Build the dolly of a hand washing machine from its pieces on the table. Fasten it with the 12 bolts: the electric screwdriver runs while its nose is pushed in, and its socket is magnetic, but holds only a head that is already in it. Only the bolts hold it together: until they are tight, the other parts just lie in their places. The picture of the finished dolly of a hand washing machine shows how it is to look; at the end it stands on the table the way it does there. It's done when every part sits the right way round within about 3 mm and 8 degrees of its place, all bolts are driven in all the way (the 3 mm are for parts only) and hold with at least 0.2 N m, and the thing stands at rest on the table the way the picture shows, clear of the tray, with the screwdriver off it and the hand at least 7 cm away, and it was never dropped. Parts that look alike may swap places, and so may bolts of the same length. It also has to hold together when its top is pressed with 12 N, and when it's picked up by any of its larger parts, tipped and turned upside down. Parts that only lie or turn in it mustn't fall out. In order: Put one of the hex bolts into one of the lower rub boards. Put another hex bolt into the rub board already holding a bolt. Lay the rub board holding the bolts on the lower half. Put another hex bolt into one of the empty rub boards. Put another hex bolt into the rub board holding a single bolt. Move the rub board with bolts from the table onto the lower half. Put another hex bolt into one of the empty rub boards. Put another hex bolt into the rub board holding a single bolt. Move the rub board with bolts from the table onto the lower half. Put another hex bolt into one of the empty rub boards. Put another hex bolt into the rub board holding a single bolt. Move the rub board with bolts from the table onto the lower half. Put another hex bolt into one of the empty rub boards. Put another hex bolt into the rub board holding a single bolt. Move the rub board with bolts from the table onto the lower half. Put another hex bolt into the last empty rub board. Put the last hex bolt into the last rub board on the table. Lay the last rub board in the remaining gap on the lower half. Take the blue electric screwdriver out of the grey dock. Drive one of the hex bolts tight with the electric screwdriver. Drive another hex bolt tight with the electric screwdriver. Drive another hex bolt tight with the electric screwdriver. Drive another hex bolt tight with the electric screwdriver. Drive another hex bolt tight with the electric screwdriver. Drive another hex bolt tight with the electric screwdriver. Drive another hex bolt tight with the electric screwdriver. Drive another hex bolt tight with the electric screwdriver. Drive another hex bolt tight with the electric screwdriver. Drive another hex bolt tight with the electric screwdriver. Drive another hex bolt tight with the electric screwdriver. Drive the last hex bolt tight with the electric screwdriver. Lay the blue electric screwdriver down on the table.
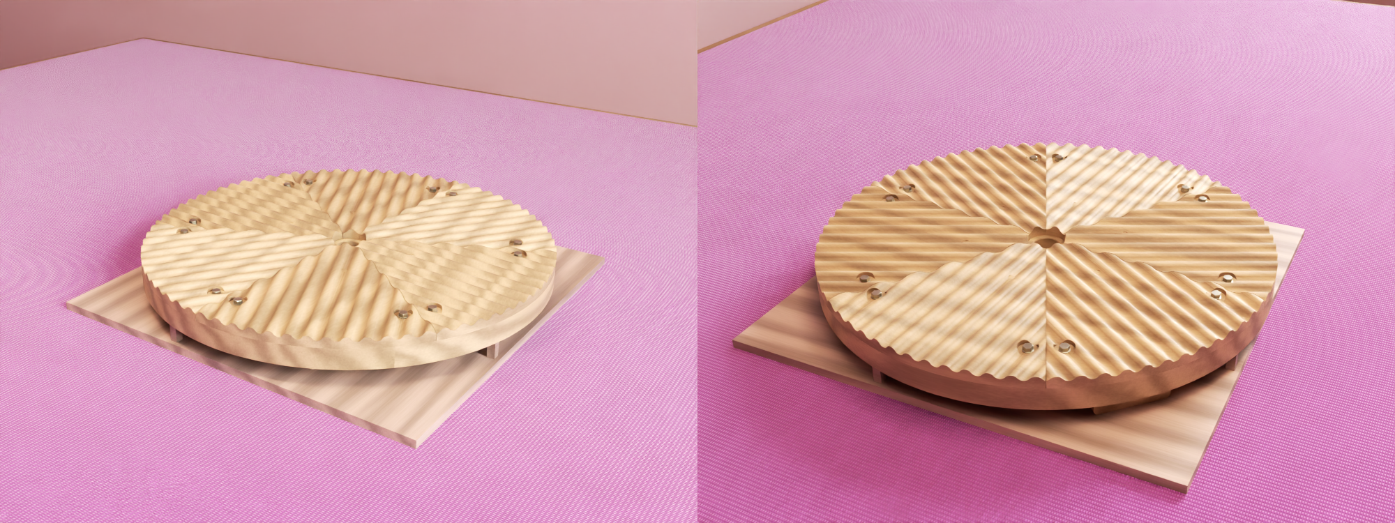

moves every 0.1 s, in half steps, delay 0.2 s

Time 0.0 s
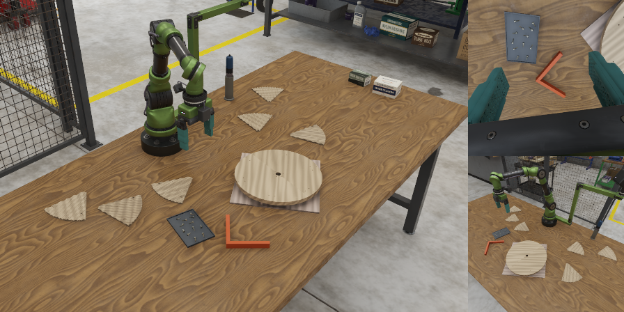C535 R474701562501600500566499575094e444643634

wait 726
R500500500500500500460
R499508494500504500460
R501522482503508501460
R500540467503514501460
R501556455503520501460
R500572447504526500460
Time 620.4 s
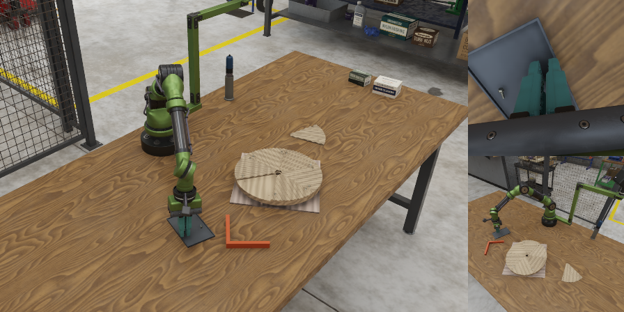C535 R465768533496599488405493470007e453667603

hold
hold
hold
hold
R500500500
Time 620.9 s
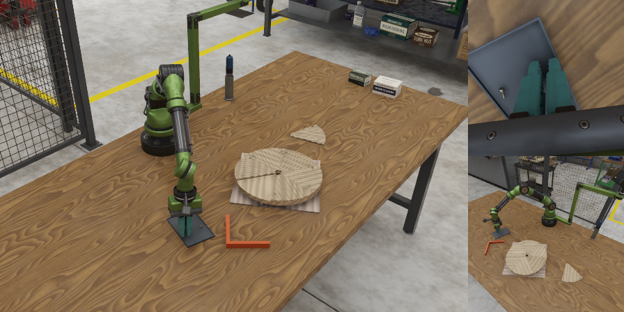C535 R465768533496599488405493470010e453667603

hold
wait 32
R501486502499498498500
R504470505499496498500e508484516
R520466519500488496500
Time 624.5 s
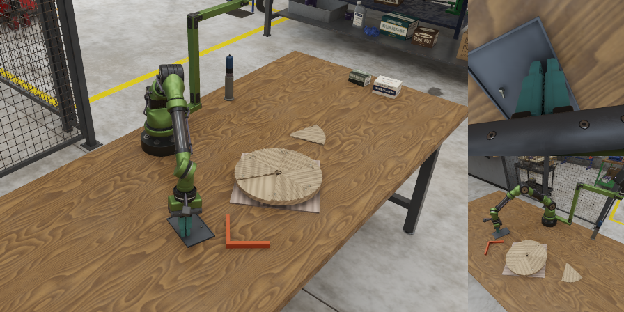C535 R465768533496599488405493470007e452666604

R543472535500476491500
R556478549501470488500
R564480557500466487500
R567482559502464486500
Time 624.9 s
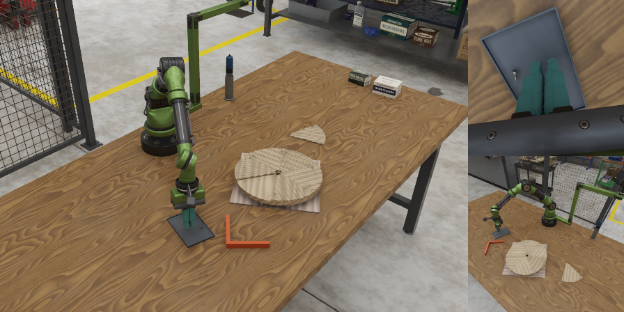C535 R471761538503599487409497458007e452660610

R565482560502464486500
R566484562501466484500
R566484562500466485500
R566484562500466487500
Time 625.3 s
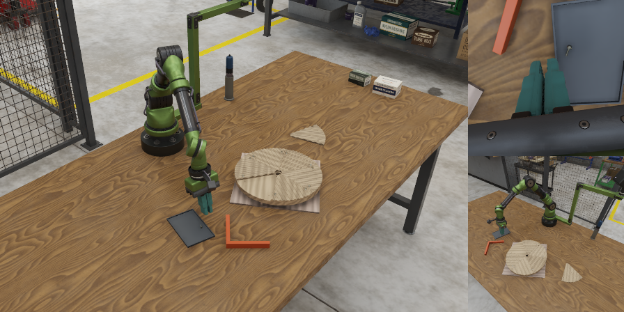C535 R485757551516598490424506436007e450654616

R565486565502464486500
R564488567504464485500e485492507
R564486567502466486500
R562488566502466486500
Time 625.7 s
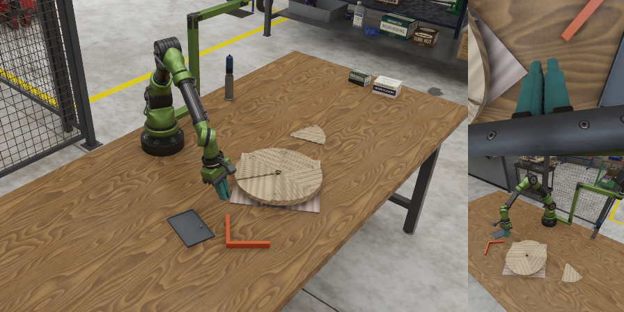C535 R499754565529596497444514418007e448652619

R561490569501466484500
R557492571503466483500
R558492572504464485500
R557494575504464485500e498506490
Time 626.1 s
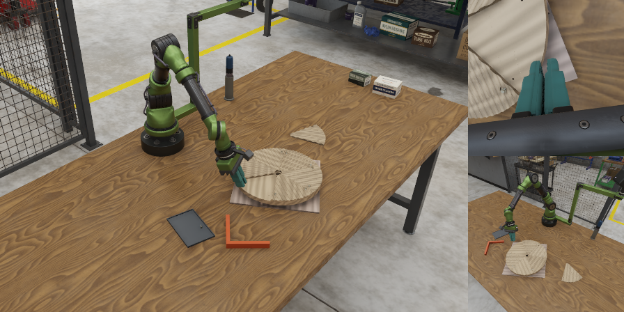C535 R513751580539592506468519407007e447651620

R556496578503466483500
R554496579503466483500
R554496579503466483500
R554498579504466485500
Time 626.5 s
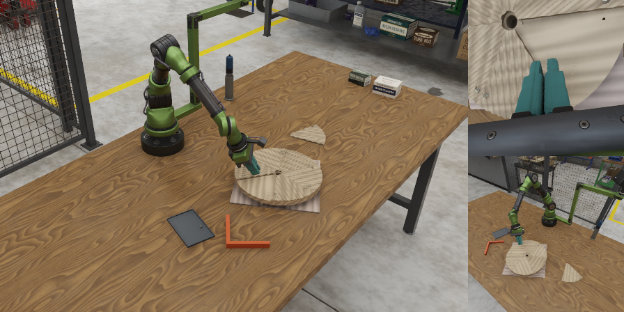C535 R525750596546587519496524403007e448652618

R552498579504466485500e512522474
R551498582505466482500
R549498581505468482500
R549498583506468484500
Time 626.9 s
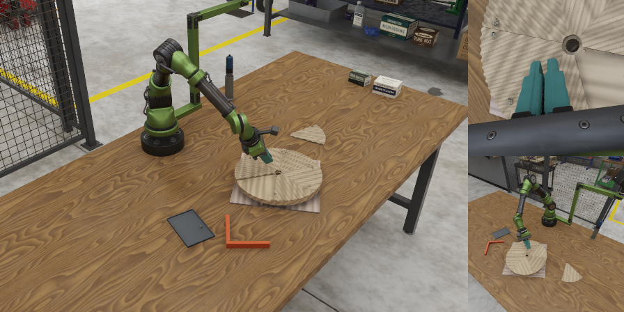C535 R536750613549580534524525406007e451656614

R549500583508466483500
R548502584507466481500
R546504585507468481500
R545506587508468483500e542550476
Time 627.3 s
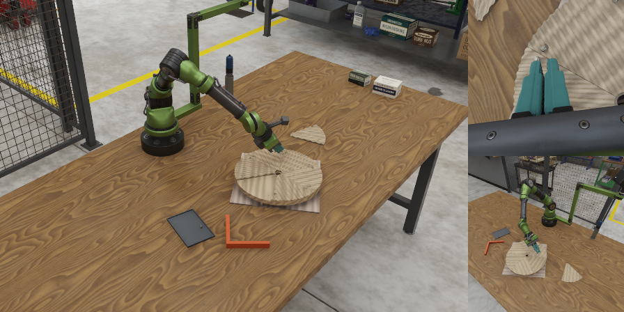C535 R546750629549573547546525415007e456661610

R543508588508468483500
R542508586509468482500
R539506585509468482500
R538506588509468482500
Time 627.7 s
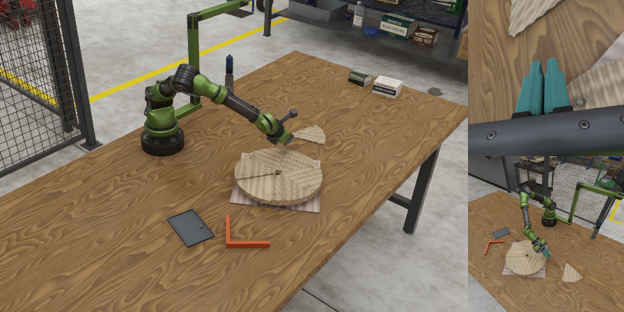C535 R557751650543563564571520432007e468675605

R537508589511468482500
R535510590511470482500
R535512590512470483500
R536512591512470483500e563574531
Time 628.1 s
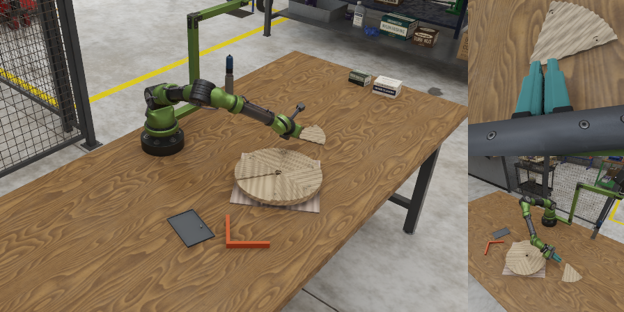C535 R565753669533552578587514453007e481687607

R535514590514470483500
R531514581513474485500
R526510570512478488500
R520506553508482490500
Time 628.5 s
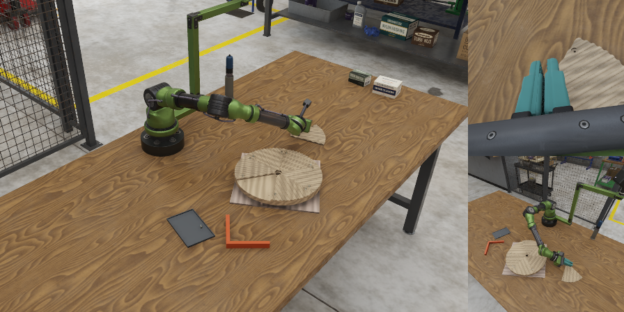C535 R573755688520541589597506475007e495703616

R512506536506488493500
R507504519505494496500
hold
hold
